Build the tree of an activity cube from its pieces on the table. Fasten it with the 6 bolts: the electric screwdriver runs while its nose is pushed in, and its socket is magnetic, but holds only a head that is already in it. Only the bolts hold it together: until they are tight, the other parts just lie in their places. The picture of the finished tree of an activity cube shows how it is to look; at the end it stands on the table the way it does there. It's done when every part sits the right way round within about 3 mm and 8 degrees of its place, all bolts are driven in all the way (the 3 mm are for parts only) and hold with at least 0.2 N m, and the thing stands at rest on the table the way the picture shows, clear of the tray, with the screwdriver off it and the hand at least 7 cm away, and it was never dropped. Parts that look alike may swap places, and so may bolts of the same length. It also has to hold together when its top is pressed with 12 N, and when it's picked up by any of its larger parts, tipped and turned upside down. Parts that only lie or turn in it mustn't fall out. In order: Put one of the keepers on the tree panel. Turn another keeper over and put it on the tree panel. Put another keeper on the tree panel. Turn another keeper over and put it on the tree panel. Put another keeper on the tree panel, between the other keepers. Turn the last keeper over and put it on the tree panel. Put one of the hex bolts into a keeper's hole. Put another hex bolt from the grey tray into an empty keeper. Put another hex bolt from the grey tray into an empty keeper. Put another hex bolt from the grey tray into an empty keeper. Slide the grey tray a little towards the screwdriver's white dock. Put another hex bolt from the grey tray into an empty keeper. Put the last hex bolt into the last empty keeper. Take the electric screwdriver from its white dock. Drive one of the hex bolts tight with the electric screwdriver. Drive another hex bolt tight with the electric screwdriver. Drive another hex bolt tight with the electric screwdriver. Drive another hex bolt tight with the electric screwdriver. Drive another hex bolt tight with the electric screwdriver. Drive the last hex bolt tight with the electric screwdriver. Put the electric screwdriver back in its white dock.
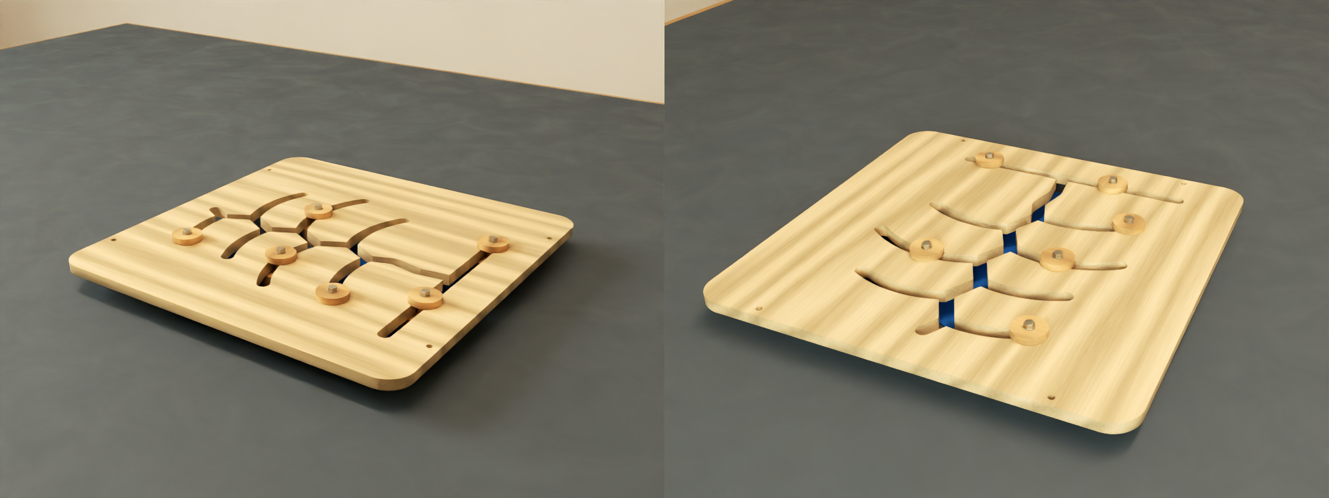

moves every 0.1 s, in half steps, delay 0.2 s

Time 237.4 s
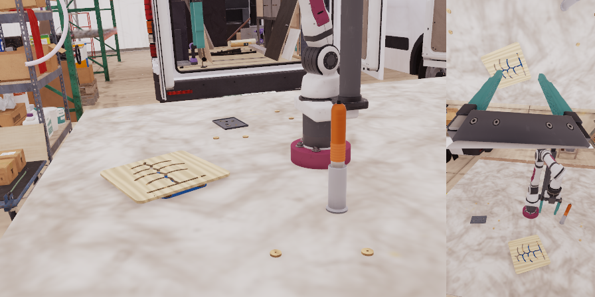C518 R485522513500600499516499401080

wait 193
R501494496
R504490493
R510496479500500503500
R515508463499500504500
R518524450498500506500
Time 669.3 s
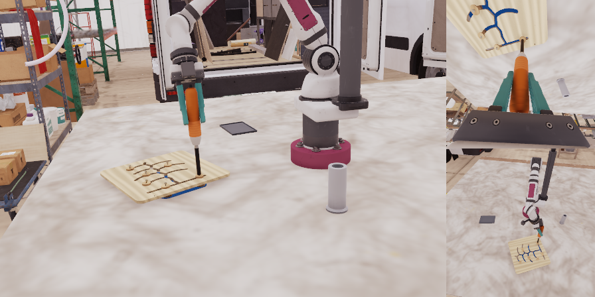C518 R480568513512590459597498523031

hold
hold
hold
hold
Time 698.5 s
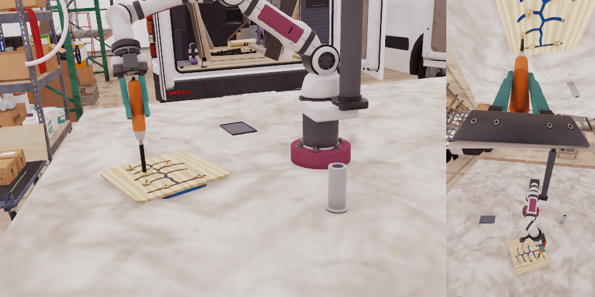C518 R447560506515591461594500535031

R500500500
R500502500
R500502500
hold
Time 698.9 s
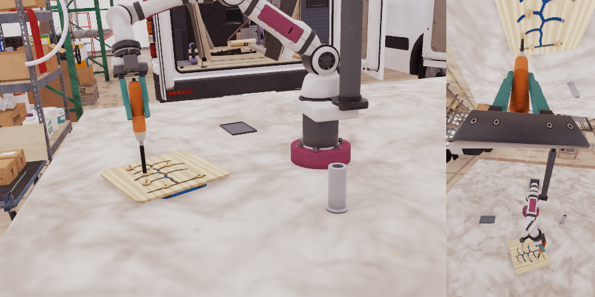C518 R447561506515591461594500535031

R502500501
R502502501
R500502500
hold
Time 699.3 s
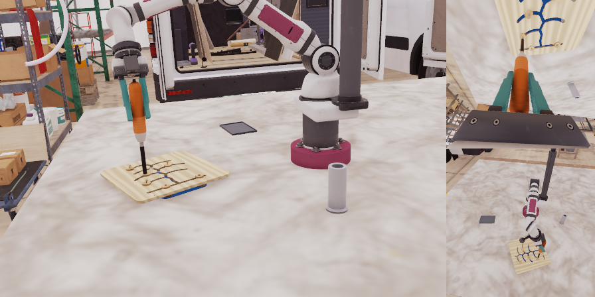C518 R448562506515591461594500535031

R500500500
R500502500
hold
R500500500
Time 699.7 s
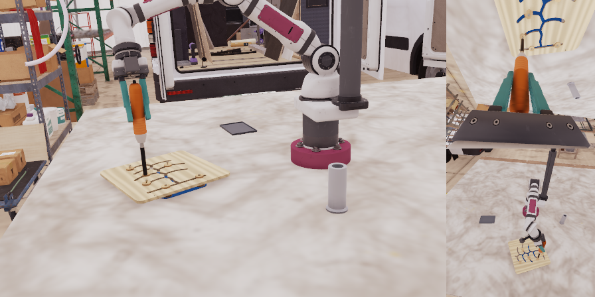C518 R447562506515591461594500535031

R500500500
R500502500
hold
R502500501
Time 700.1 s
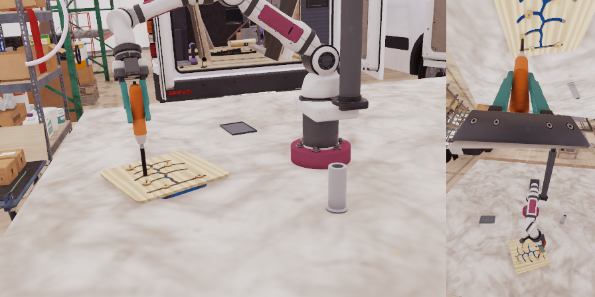C518 R447563506515591461594500535031

R502502501
hold
hold
R500502500
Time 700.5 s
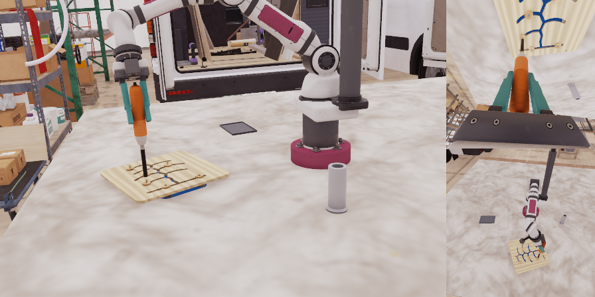C518 R448564506515591461594500535031

hold
R500502500
hold
R500500500
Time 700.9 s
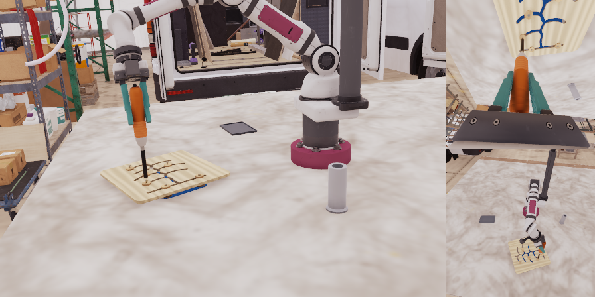C518 R448564506515591461594500535031

R502502501
hold
R500500500
hold
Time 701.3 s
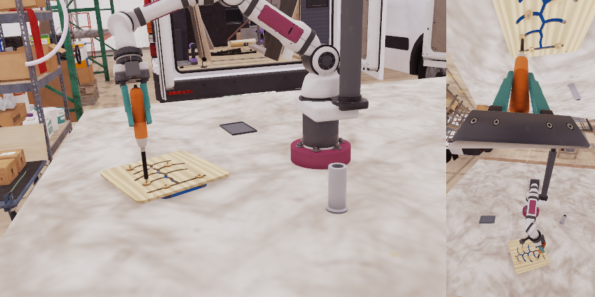C518 R448565506515591461594500535031

R500502500
hold
R500500500
R500500500
R501502498
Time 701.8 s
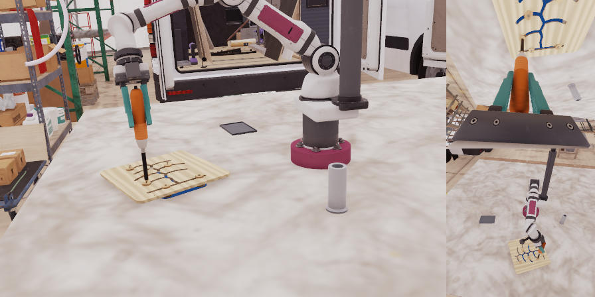C518 R448566506515591461594500535031

hold
R502502501
hold
R500498500
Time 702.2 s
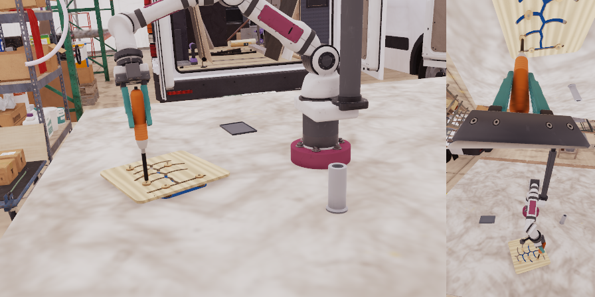C518 R448566506515591461594500535031

hold
hold
hold
hold
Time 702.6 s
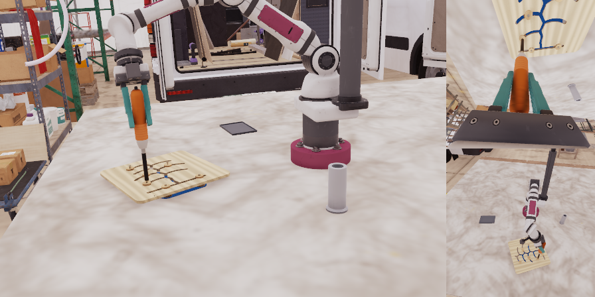C518 R448566506515591461594500535031

hold
R500500500
hold
hold
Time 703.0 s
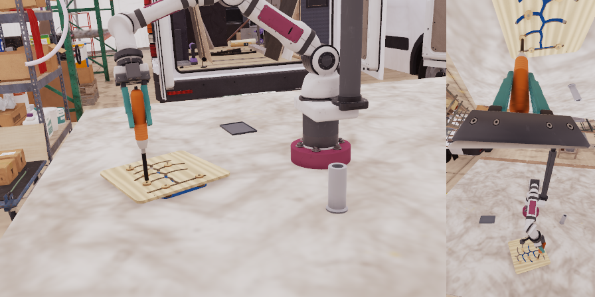C518 R448566506515591461594500535031

R500500500
hold
hold
hold
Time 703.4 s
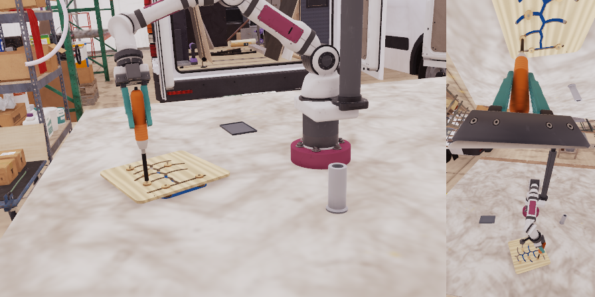C518 R448566505515591461594500535031

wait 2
R500494500
R497492500
hold
R499500502
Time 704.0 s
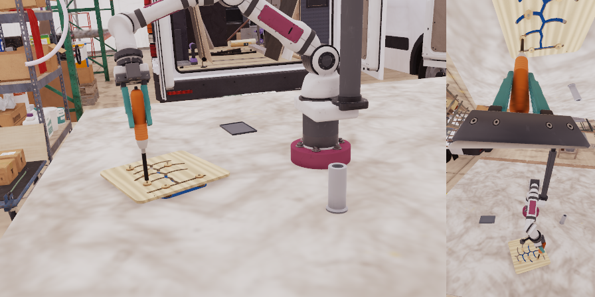C518 R448565505515591461594500535031

R499502502
R499502502
R499502502
hold
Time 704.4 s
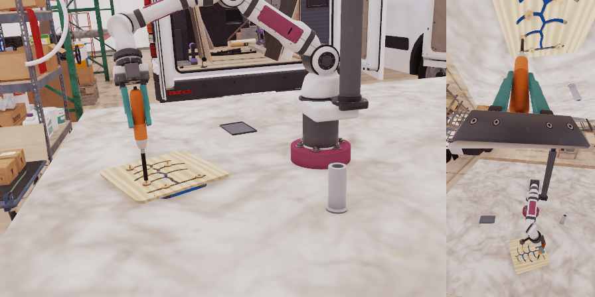C518 R447566506515591461594500535031

hold
hold
hold
hold
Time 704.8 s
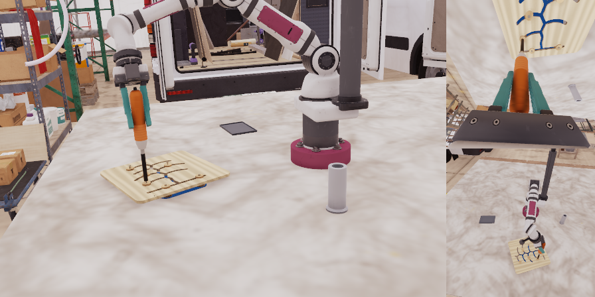C518 R447566506515591461594500535031

hold
hold
R500496500
R500492500
hold
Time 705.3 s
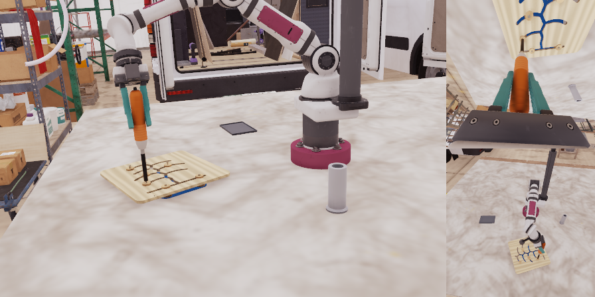C518 R447566506515591461594500535031

hold
R502500501
R503502500
hold
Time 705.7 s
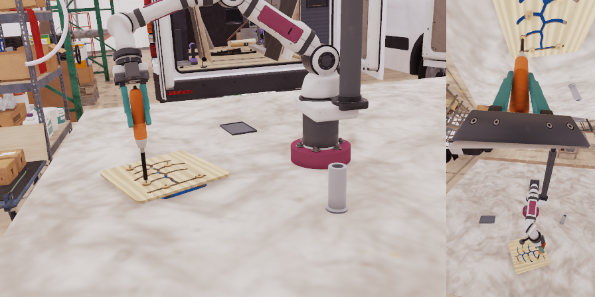C518 R448566506515591461594500535031

R500502500
hold
hold
hold
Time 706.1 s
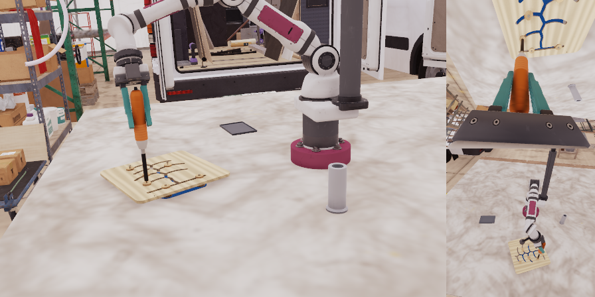C518 R448566506515591461594500535031

hold
hold
hold
R500500500
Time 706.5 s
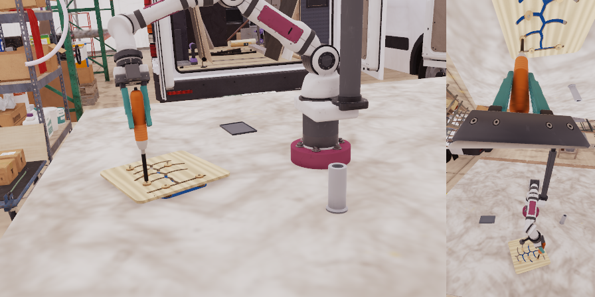C518 R448566506515591461594500535031

R500504500
R500506500
R500508500
hold
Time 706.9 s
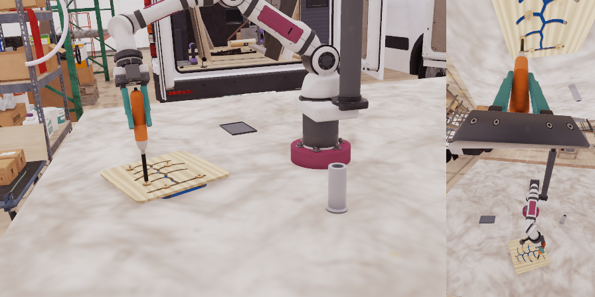C518 R448567506515591461594500535031

R500506500
R500508500
hold
hold
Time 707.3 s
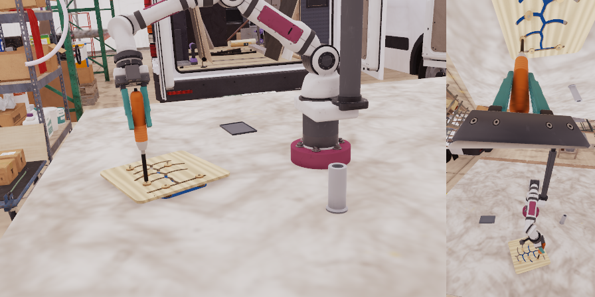C518 R448567506515591461594500535031

hold
R500508500
hold
hold
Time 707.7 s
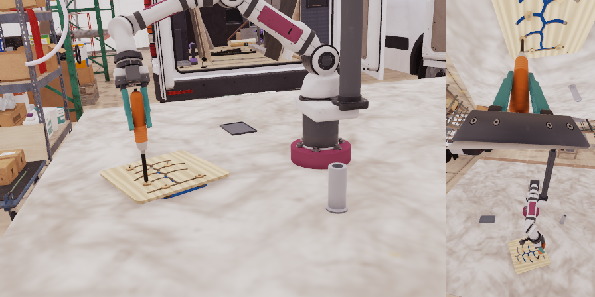C518 R448567506515591461594500535031

hold
R500508500
hold
hold
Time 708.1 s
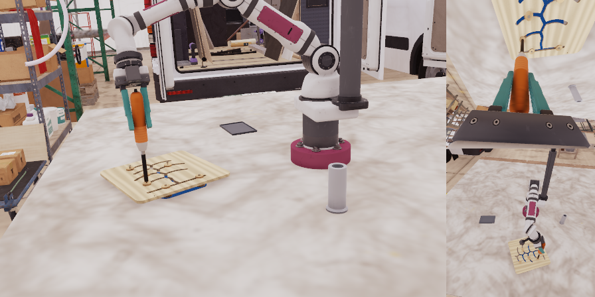C518 R448567506515591461594499535031

R500508500
hold
hold
R502508501
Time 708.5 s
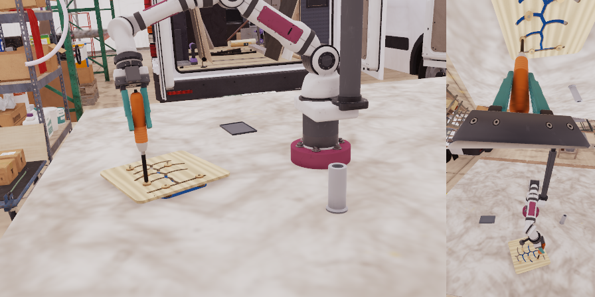C518 R448568506515591461594499535031

hold
R500508500
hold
hold
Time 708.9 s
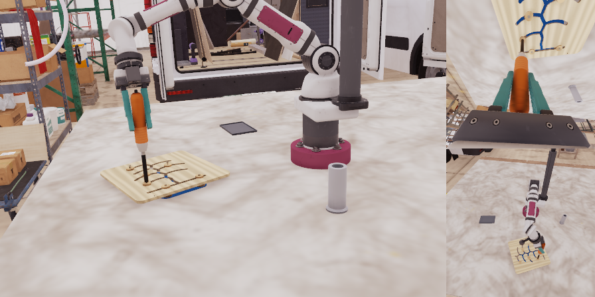C518 R448568506515591461594500535031

hold
R500510500
hold
hold
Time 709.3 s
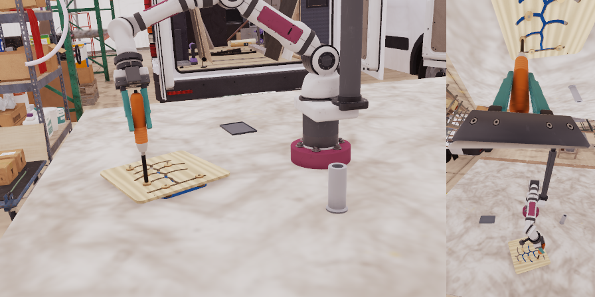C518 R448568506515591461594499535031

hold
hold
hold
hold
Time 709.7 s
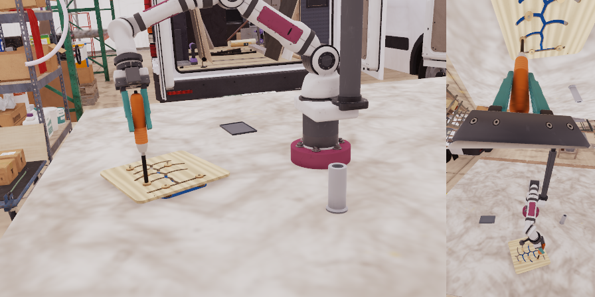C518 R448568506515591461594499535031

hold
R502508501
hold
R500508500
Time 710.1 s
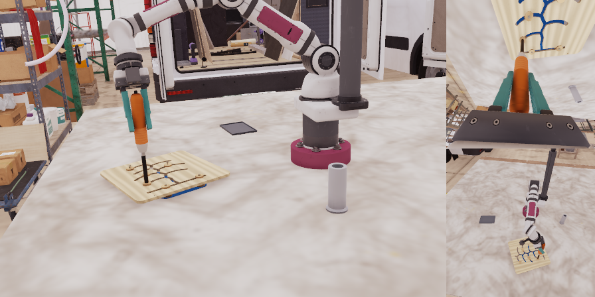C518 R448568506515591461594500535031

hold
hold
hold
hold
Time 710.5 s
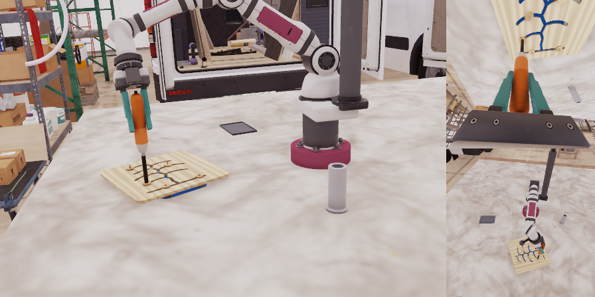C518 R448568506515591461594499535031

hold
hold
hold
hold
hold
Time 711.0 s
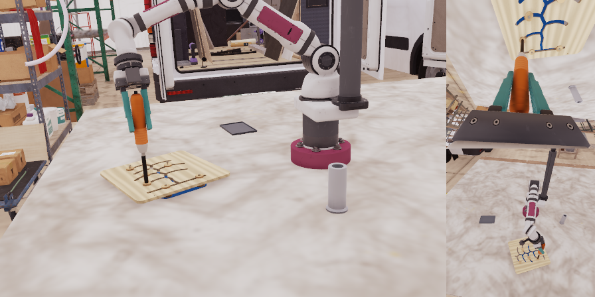C518 R448568506515591461594499535031

hold
hold
hold
hold
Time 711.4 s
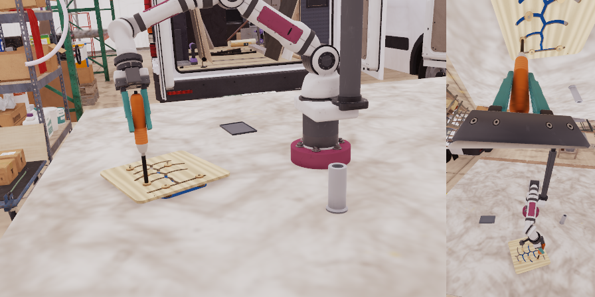C518 R448568506515591461594500535031

hold
hold
hold
hold
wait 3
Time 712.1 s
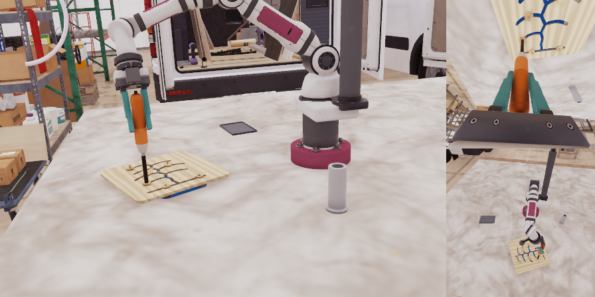C518 R448568506515591461594500535031

hold
hold
hold
hold
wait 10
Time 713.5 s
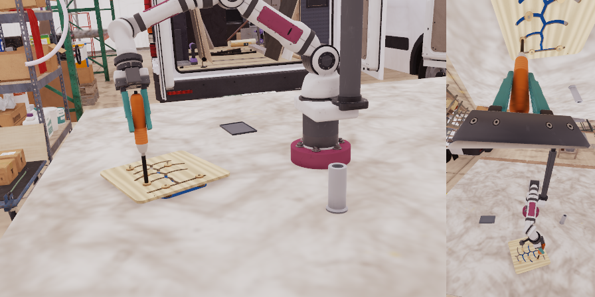C518 R448568506515591461594500535031

hold
hold
hold
hold
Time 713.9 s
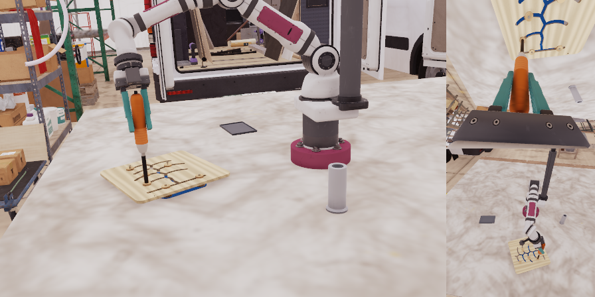C518 R448568506515591461594500535031

hold
R503500500
R503486500
R502480501
R499476504
R496476515
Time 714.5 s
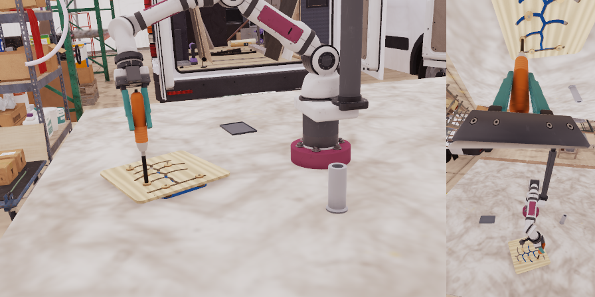C518 R448567506515591461594500535031

R495474530500498500500
R494476542500496500500
R490482549500494500500
R490488549
